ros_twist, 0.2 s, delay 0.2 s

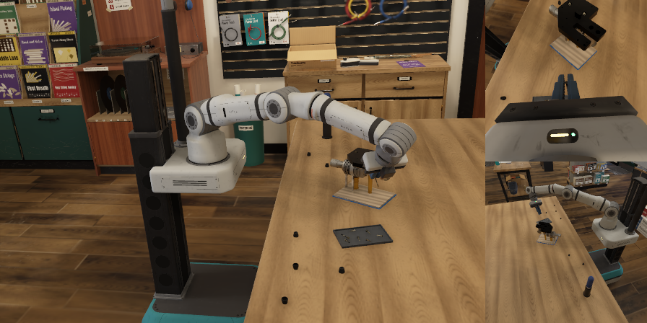R 641 -288 169, -17 67 -72, 95 30 5, 6. Base. Camera 529 -1617 758, -19 91 -38, 98 18 -7

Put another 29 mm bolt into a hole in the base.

twist: {linear: {x: 0.046, y: 0.150, z: 0.066}, angular: {x: 0.83, y: 0.08, z: -0.68}}
gripper: {position: 0.000}
cmd_vel: {linear: {x: 0.000, y: 0.000}, angular: {z: 0.00}}
